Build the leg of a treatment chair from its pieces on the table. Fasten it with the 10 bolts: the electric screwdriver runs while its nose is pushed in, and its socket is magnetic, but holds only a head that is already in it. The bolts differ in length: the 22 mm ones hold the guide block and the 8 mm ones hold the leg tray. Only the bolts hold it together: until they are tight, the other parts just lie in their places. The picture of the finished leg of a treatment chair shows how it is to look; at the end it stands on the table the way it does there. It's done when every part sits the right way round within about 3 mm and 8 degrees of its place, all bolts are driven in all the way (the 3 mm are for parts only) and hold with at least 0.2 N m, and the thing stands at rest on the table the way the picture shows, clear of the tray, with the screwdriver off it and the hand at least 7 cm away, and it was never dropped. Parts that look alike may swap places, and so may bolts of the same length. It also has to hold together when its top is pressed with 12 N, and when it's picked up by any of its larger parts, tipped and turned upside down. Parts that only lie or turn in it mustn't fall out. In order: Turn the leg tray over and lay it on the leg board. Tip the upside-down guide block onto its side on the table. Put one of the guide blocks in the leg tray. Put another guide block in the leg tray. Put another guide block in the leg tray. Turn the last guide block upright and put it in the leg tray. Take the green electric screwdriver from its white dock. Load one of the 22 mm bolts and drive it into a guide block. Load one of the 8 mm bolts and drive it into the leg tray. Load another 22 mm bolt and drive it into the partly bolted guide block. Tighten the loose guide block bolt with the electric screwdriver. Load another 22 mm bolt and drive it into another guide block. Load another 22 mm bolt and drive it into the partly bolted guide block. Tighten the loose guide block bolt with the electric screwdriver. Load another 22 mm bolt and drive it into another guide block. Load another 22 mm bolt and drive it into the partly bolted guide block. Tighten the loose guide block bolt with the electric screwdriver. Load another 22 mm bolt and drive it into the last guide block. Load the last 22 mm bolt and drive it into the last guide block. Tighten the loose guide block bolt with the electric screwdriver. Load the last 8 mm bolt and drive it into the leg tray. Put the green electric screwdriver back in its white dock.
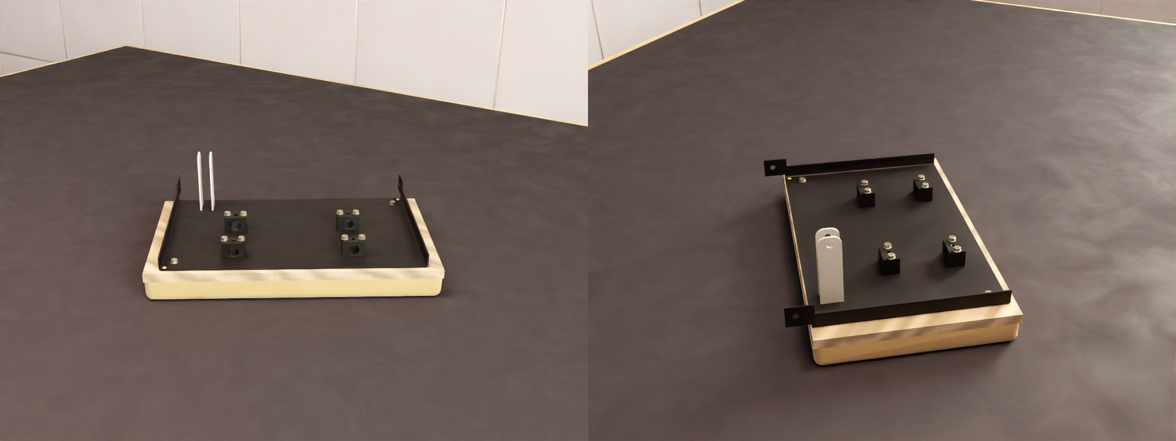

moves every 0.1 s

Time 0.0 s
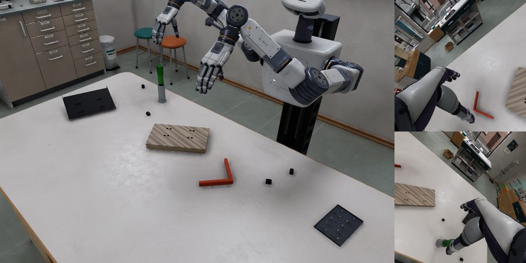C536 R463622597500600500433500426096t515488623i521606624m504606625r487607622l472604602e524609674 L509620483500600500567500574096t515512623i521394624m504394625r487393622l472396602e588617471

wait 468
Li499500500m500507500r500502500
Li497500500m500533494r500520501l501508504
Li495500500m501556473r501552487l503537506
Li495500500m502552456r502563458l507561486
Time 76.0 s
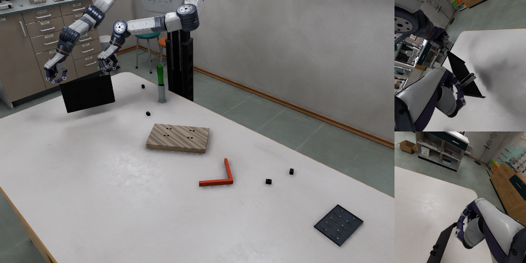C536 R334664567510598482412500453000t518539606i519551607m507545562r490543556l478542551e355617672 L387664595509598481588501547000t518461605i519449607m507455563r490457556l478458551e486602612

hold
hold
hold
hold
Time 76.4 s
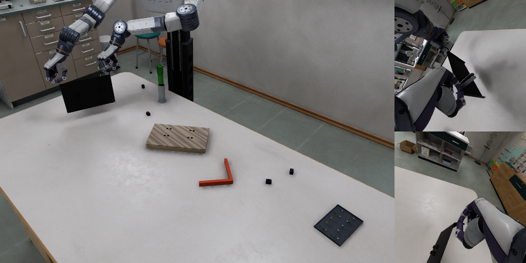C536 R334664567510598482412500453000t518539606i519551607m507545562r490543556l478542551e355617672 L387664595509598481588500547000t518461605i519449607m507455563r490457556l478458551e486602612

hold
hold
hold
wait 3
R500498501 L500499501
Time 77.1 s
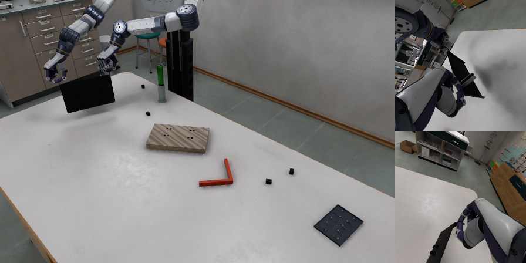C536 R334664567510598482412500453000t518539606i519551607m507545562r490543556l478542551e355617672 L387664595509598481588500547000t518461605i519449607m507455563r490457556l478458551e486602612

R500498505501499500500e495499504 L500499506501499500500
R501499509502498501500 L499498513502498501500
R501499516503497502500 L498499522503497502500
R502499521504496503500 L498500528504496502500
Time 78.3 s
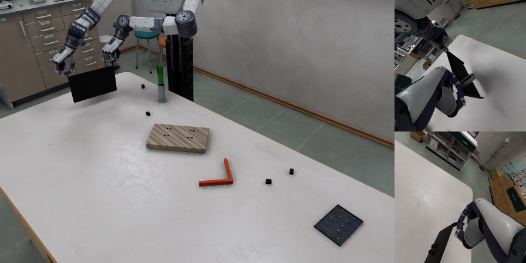C536 R336664589501600497420499440000t518539606i519551607m507545562r490543556l478542551e344624688 L384665624501600498580500560000t518461605i519449607m507455563r490457556l478458551e484611616

R503500524505495503500 L497500532505495503500
R503500524505496503500 L497500532504495503500
R504499524505496504500 L497500532504495503500
R504499524505495504500 L498499531504495504500
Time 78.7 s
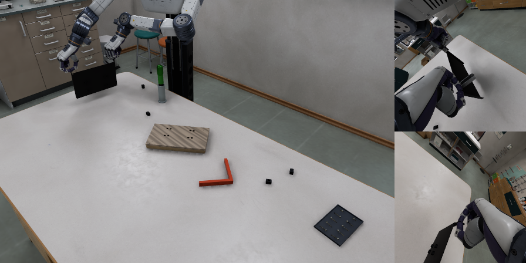C536 R337665598496600504423499436000t518539606i519551607m507545562r490543556l478542551e340625694 L383665637497600503576500565000t518461605i519449607m507455563r490457556l478458551e481615619

R504499524505495504500 L498499531505495504500e494512509
R504499525504495503500 L497499531505496504500
R504499525504495503500 L497500532505496504500
R503500525505495504500 L497500532504495504500
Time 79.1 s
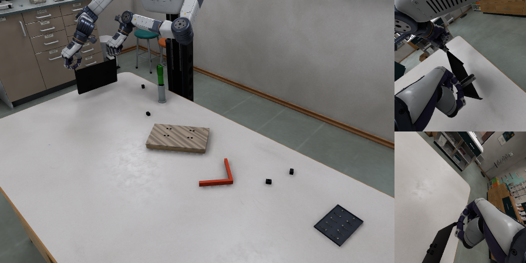C536 R339665609490599509429499430000t518539606i519551608m507545562r490543556l478542551e336626701 L381665651490599510571500570000t518461605i519449607m507455562r490457556l478458551e479620623

R504501523505496504500 L497501531504495504500e491513512
R504504521504496504500 L498504528504496503500
R503511515 L499512519503497502500
R503518509502498501500e499503507 L501519511
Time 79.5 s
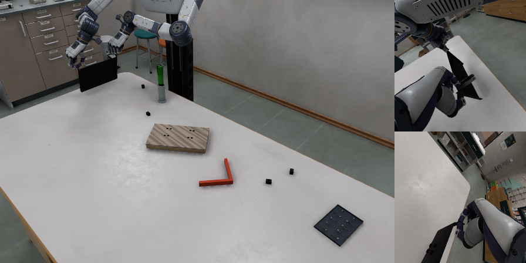C536 R340668617485598513432499427000t518539606i519551608m507545562r490543556l478542551e334626706 L380668660485598513567500574000t518461605i519449607m507455562r490457556l478458551e476626628

R505522500 L505523501
R509523493500500499500 L509523494
R515520486499500498500 L515521487499500499500e517502496
R519516483498500498500 L519517484498500498500
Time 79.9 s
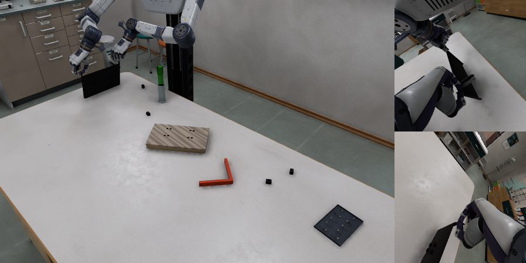C536 R344677614486598513433500426000t518539606i519551607m507545562r490543556l478542551e337629705 L384677657486598512567500574000t518461605i519449607m507455562r490457556l478458551e480629629

R522513481497500498500 L521513482498500498500
R522513482498500498500 L522513482498500497500
R521516482498500498500 L522517483498500497500
R520520483498500497500 L521521484498500497500e519499495
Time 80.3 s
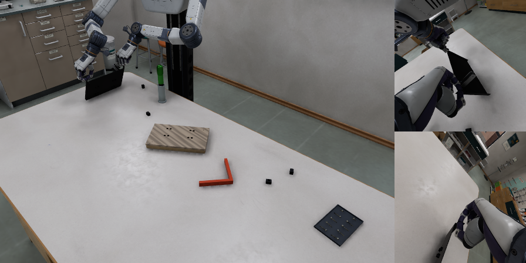C536 R352681605489599509433499426000t518539606i519551607m507545562r490543556l478542551e344632699 L392681650488599509567501574000t517461605i519449607m507455563r490457556l478458551e488628626

R519523484498500497500 L519524485498500497500i503512492
R517526486498500497500 L517525486498500496500
R514528488498500497500i503487491e516506490 L515527487498501496500
R511530490498501497500 L514528488498501497500
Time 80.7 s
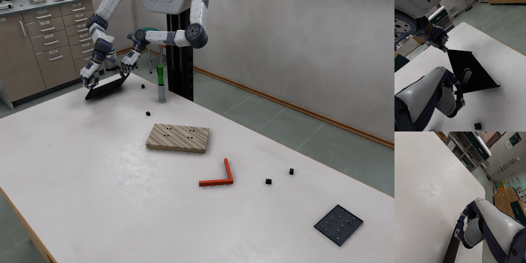C536 R360689599492600506433499426000t518539606i519551607m507545562r490543556l478542551e351635693 L400689643492600506567500574000t516461605i519449607m507455563r490457556l478458551e495628625

R510531491498501497500 L512529489498500497500
R509530491498500497500 L512529490498500497500i503513491
R510529491498500498500t501514491 L511528491497500497500e504504504
R509530492498500498500 L511529491497500497500
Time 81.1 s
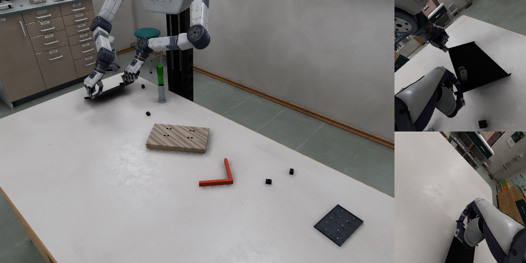C536 R364700595496600504432500426000t518539606i519551607m507545562r490543556l478542551e357637691 L404700639496600503567500574000t517461605i519449607m507455563r490457556l478458551e498630626

R508531494497500497500 L509530493497500497500t503487492
R506530495497500497500 L508530494498500497500
R504525497498500497500 L505525496498500497500
R503519498498500498500 L504519498e496505504
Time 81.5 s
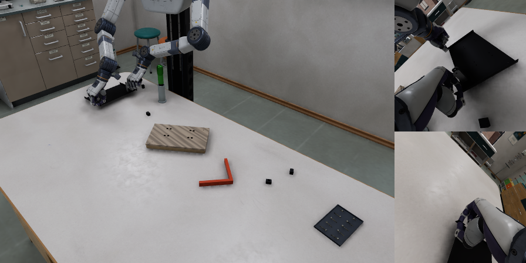C536 R367710593499600501432500426000t518539606i519551607m507545562r490543556l478542551e363639689 L407710637499600501567500574000t517461605i519449607m507455562r490457556l478458551e499633629

R502510500 L502510499
L501504500
hold
R500500501
hold
R500501501t501508495i502492495 L500501500499500500500t502493496i502507496
